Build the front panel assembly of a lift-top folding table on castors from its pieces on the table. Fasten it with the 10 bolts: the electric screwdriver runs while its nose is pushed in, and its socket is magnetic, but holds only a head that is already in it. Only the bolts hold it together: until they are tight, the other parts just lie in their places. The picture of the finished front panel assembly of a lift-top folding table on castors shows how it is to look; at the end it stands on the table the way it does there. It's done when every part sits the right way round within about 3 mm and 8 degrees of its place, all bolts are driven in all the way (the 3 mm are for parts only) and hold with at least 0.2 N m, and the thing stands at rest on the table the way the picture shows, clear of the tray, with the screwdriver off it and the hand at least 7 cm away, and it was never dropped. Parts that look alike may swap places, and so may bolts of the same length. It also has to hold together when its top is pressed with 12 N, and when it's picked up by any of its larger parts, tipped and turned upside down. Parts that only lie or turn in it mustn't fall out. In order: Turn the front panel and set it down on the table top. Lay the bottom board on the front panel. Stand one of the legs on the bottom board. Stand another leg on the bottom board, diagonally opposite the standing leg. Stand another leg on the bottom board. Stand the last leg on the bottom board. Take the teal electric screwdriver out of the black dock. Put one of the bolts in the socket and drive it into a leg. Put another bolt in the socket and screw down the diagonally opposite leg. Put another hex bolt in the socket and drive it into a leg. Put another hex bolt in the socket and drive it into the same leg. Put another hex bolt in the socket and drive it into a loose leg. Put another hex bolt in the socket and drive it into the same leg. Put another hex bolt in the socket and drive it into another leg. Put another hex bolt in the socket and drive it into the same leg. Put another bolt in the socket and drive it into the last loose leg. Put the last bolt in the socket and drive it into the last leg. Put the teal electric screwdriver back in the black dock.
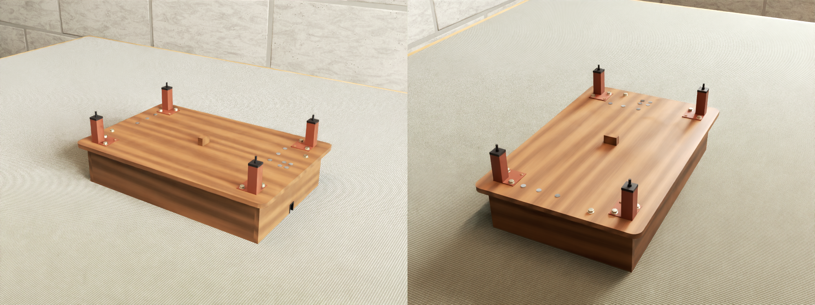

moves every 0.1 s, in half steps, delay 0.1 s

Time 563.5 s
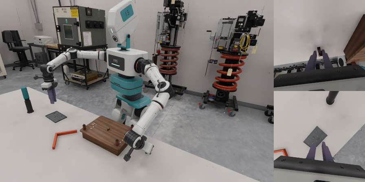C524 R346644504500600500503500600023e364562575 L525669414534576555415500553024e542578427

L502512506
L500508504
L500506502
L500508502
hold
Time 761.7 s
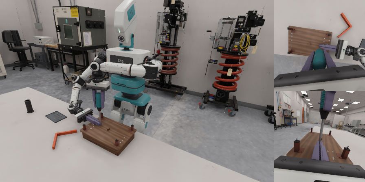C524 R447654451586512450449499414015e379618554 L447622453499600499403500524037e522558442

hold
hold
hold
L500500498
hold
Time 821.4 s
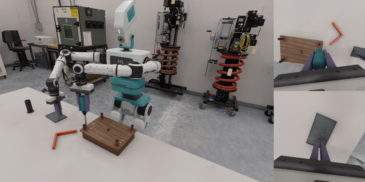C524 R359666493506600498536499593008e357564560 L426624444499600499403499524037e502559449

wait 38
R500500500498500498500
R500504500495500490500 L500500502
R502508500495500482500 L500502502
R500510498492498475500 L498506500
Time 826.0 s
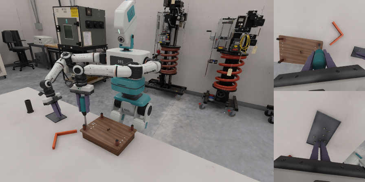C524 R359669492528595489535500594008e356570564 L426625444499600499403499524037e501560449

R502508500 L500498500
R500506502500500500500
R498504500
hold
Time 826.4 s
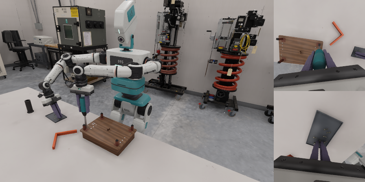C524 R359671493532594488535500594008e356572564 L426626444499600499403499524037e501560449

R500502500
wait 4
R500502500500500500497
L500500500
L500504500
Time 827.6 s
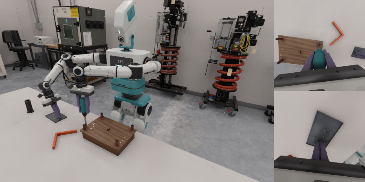C524 R359671492532594488535500594001e357572564 L426627444499600499403499523037e501561449

R500502500500500500504 L500506500
hold
hold
hold
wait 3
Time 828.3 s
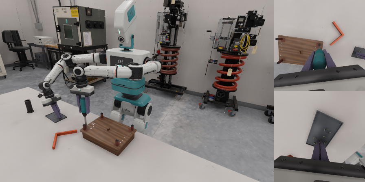C524 R359671492532594488535500594002e357572564 L426627444499600499403499523037e502561449

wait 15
R500498500 L500508500
R502492500 L500510500
R513488493
R527488486
R542492478
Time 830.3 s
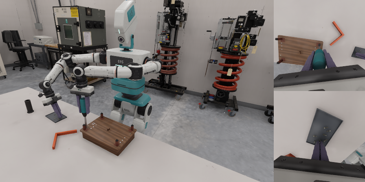C524 R361669492532594488535500594002e356572564 L426627444499600499403499523037e502561449

R554498475
R552504478
R545508480500500498500
R527512486
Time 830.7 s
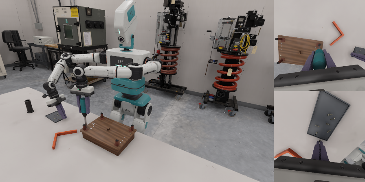C524 R371669487532594488535500594002e357571562 L426627444499600499403499523037e502561449

R509514493 L500508500
R502510498
R500506498
hold
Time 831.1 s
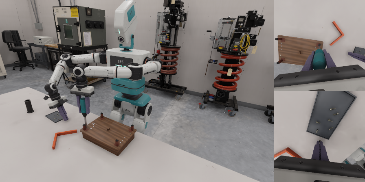C524 R374671486533594488535500594002e357572559 L426627444499600499403499523037e501561449

hold
hold
hold
hold
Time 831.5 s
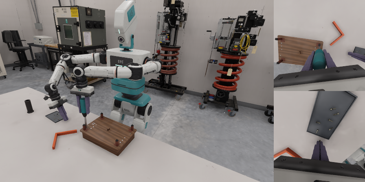C524 R374671485533594488535500594002e357572559 L426627444499600499403499523037e501561449

hold
R500500500500500500514
R500502500500500500505 L500508500
hold
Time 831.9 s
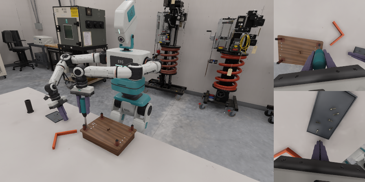C524 R374671485533594488535500594002e357572559 L426628444499600499403499523037e501561449

L500508500
hold
hold
hold
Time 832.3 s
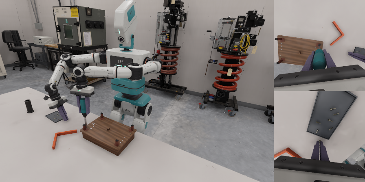C524 R374672485533594488535500594004e357572559 L426628444499600499403499523037e501561449

hold
hold
hold
hold
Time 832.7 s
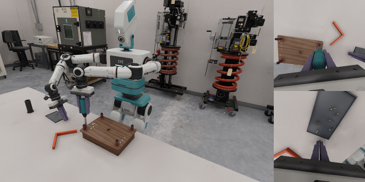C524 R374672485533594488535500594004e357572559 L426628444499600499403499523037e501561449

hold
hold
hold
R500500500502500502500
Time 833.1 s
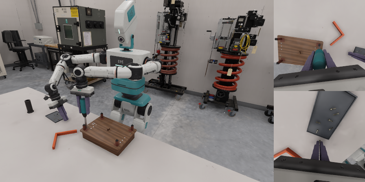C524 R374672485533594488535500594004e357572559 L426628444499600499403499523037e501561449

R498500500502500504500 L500508500
R498500500503500510500
R500502500508500521500e504472478 L500508500
R498504500512500529500
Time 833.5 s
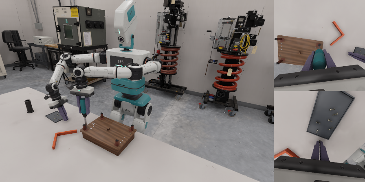C524 R374672486527596490535500594004e357571559 L426628444499600499403499523037e501562449

R496504500513500531500e509482467
R496504502508500527500
R498504500505500516500
hold
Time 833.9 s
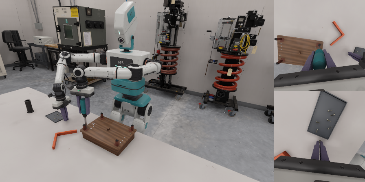C524 R373672486506600497535500594004e359566552 L426628444499600499403499523037e501563449

hold
R500502500500500500500 L500508500
hold
hold
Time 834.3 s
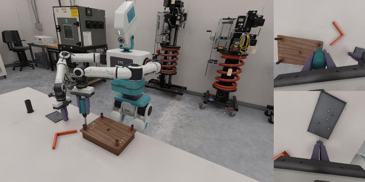C524 R373672486505600498535500594004e360566550 L426628444499600499403499523037e501562449

hold
R500502500500500500497
hold
L500508500
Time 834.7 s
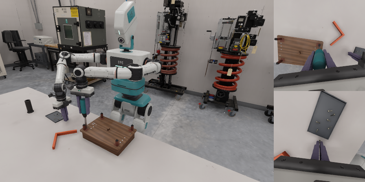C524 R373673486505600498535500594004e360566550 L426628444499600499403499523037e501562449

R500502500500500500504
R500502500500500500504
L500508500
hold
hold
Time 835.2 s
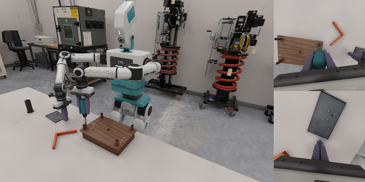C524 R373673486505600498535500594001e360566550 L426628444499600499403499523037e501562449

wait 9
R500500500
R502494500500498498500
R504488496498490496500e495510514
R513482491491476493500
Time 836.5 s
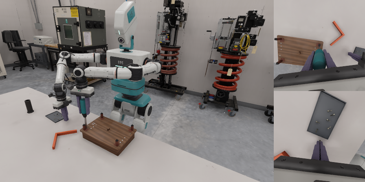C524 R374672486506600498535500594002e359566551 L426629444499600499403499523037e501563449

R523482490487462487500
R535482483480448482500
R543486482474438480500
R545488482468434481500
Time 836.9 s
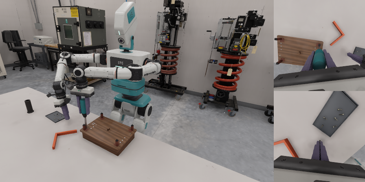C524 R379668484516598491508507599002e358568556 L426628444499600499403499523037e501563449

R545490484466434483500
R543488482463436485500
R543486482459438485500
R541488483455440488500
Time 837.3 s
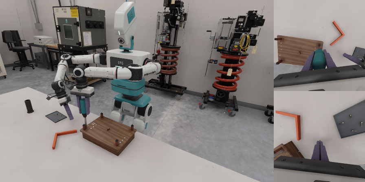C524 R388665480535591480463533587002e357573562 L426629444499600499403499523037e501563449

R539488485453442490500
R539486485451444492500
R541486485447446494500
R543486482443450495500
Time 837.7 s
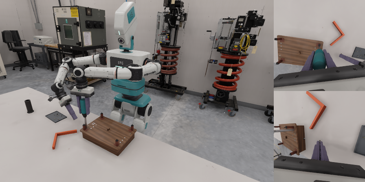C524 R397662477553579469436561547002e357581567 L426629444499600499403499523037e501563449

R541484483442452497500
R541482483440456499500
R543482484436458499500
R541482485434462501500
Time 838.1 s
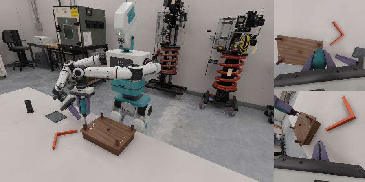C524 R406659473568562461430571492002e358589569 L426629444499600499403499523037e501563449

R539482485434464501500
R541482485432468504500
R539484483430472504500e522546498
R539484485428476506500
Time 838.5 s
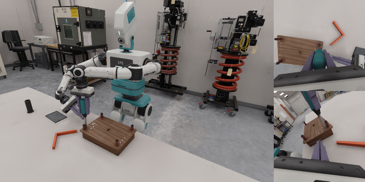C524 R415655470579542454438552441002e362599570 L426629444499600499403499523037e501563449

R539484485430482506500
R545486482438486505500
R552490476452490504500
R562496467472494502500
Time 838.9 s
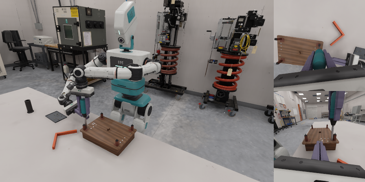C524 R424651466584520450448512416002e367610569 L426629444499600499403499523037e501563449

R567502462488498501500
R569506462
R565508465
R552508470e515510467
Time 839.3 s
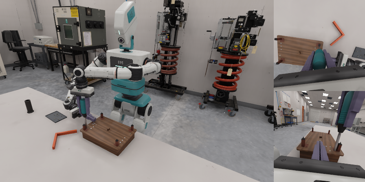C524 R438651459586514450450500413002e373617563 L426629444499600499403499523037e501563449

R536512477
R521514484
R509516491
R502518496
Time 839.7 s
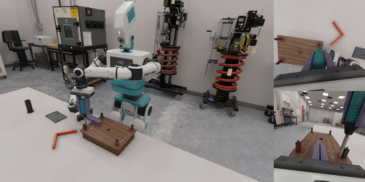C524 R447654453586515450450500414002e377620556 L426629444499600499403499523037e501563449

R498520500
R498524500
R500526500
hold
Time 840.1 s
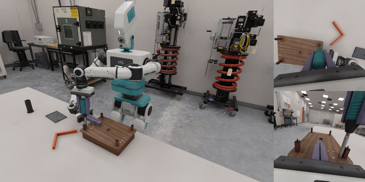C524 R447654453586512450450500413002e378621556 L426628444499600499403499523037e501563449

hold
hold
hold
hold
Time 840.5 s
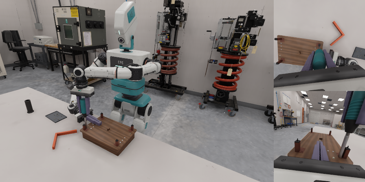C524 R447654453586512450450500413002e379621556 L426628444499600499403499523037e501563449

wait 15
L500504498
L500496500
L502486500
L506474505
L515456513
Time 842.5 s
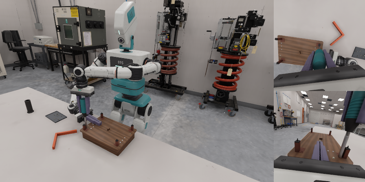C524 R447654453586511451450500413002e378621556 L426628444499600499403499524037e502562449

L526454518
L542460523
L558472527
L571484530
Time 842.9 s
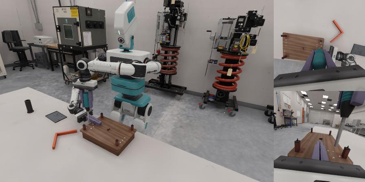C524 R447654453586511450450500413002e379621556 L432618448499600499403499524037e508557447

L569496530
L554506522
L533512511
L514514505
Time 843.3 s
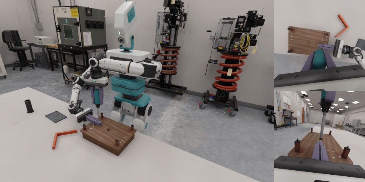C524 R447654453586512450450500413002e378621556 L446617454498600498403499524037e521556443

L502510500
hold
hold
L500500498
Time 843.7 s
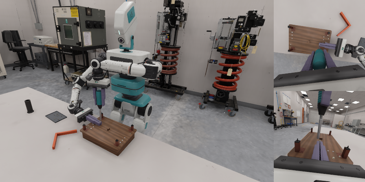C524 R447654453586512450450500413002e378621556 L447619455499600499403499524037e522557442

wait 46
L500500496
L499502492
L497506488
L497510488
L497512488
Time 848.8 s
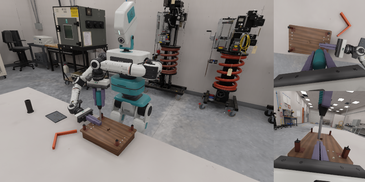C524 R447654453586512450450500413002e379621556 L447620454499600499403499524037e522558442

L497510492
L498512496
L500514500
L500514500
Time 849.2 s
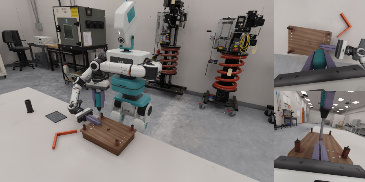C524 R447654453586512450450500413002e379621556 L447621453499600499403499523037e521559442

L500514498
hold
L500508498
R500526500504500506504 L500504498
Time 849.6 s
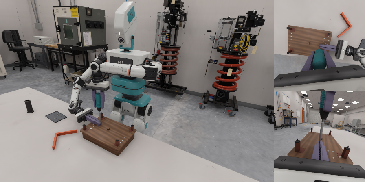C524 R447654453586512450450500413002e379621556 L446622453499600499403499523037e521559442

L500502498
L500500498
hold
hold
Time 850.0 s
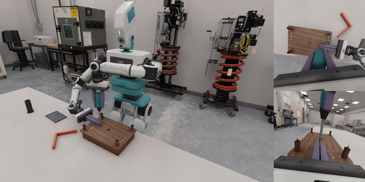C524 R447654453586511451450500413002e379621556 L447622453499600499403499523037e521559442

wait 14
R500526500504502506514
R500526500504502506511
hold
hold
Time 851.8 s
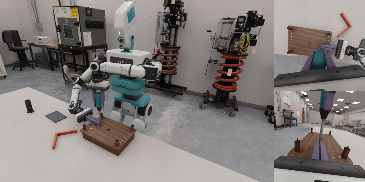C524 R447654453586511450450500414011e379621556 L447622453499600499403499524037e521559442

hold
hold
hold
hold
hold
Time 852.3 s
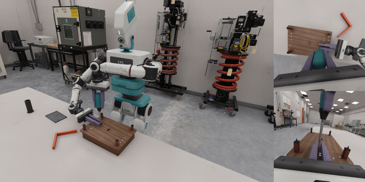C524 R447654452586511450450500414013e379621556 L447622453499600499403499524037e521559442

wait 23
L500498500
R496522504 L500494500
R496516504 L498488498
R495508506 L498484498
R491502507 L498480498
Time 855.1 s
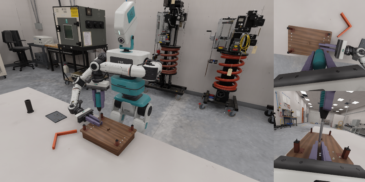C524 R447654452586512450450500414013e379621556 L447621453499600499403499523037e521559442

R485496509 L498480498
R473492516 L495484492
R458488524 L491490487
R442490533 L487496483
